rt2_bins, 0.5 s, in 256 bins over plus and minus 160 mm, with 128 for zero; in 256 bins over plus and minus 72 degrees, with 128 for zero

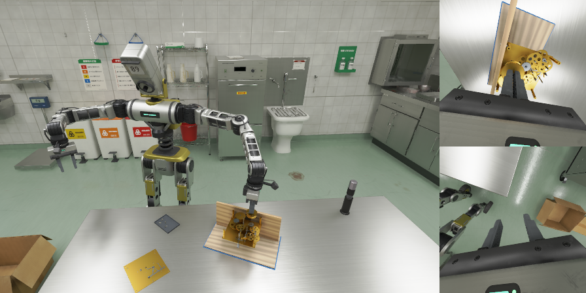R 430 -298 1047, 0 0 -100, 77 -63 0, 45. L 392 615 941, 5 -3 -100, 100 -4 5, 4. Base. Camera 1201 680 1650, -87 -23 -44, -25 97 0

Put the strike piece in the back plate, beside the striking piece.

0 128 128 128 128 128 128 150 129 129 121 128 128 128 255 128 128 128
